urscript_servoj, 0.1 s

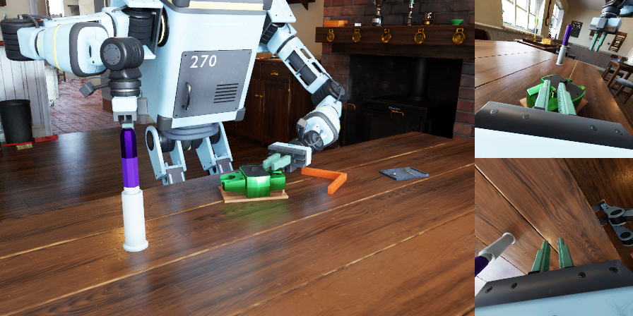R joints 86 77 -72 111 -97 85 -32, 417 -429 153, 0 0 -100, -90 43 0, 17. L joints 62 24 -80 83 12 16 -147, 488 -77 71, 34 -94 -5, -94 -34 0, 16. Torso joints 447. Base. Camera 1346 -773 405, -79 54 -28, 57 82 0
servoj([1.5060, 1.3522, -1.2562, 1.9342, -1.6998, 1.4891, -0.5578]) # right
rq_move(216) # right
servoj([1.0875, 0.4241, -1.4016, 1.4556, 0.2074, 0.2721, -2.5689]) # left
rq_move(218) # left
set_torso([0.447])
set_base([0.000, 0.000, 0.0000])

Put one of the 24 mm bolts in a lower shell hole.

servoj([1.1619, 0.4779, -1.4546, 1.5664, 0.2190, 0.1473, -2.5132]) # left
rq_move(217) # left
